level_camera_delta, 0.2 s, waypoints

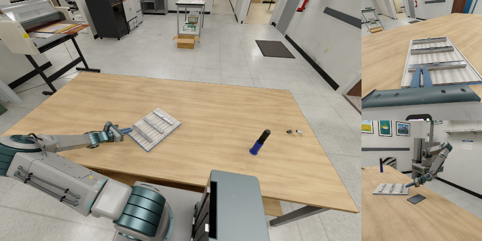R -329 721 595, 60 43 67, 74 0 -67, 6. Base. Head -80 47. Camera 785, 0 73 68, 100 0 0

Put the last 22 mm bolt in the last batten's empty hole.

R507500507499500501494 B500500500 E502500
